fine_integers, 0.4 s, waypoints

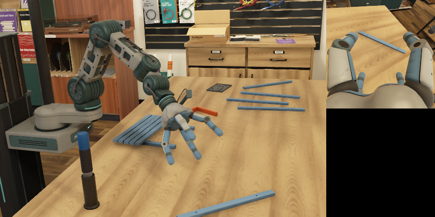R 738 -245 890, 62 -52 -59, -78 -48 -40, 155, tips 0 -87 158, 87 0 158, 0 87 158, -87 0 158. Base. Camera 1007 -1332 1400, -30 90 -32, 95 30 -5
73753,-24536,89034,22465,-15570,13871,15517,0,-8732,15751,8694,0,15781,0,8685,15776,-8688,0,15779,0,0,0

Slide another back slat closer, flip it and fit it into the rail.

78781,-30506,88755,20449,-17839,16609,16040,0,-9298,15749,9273,0,15781,0,9263,15776,-9267,0,15779,0,8,0
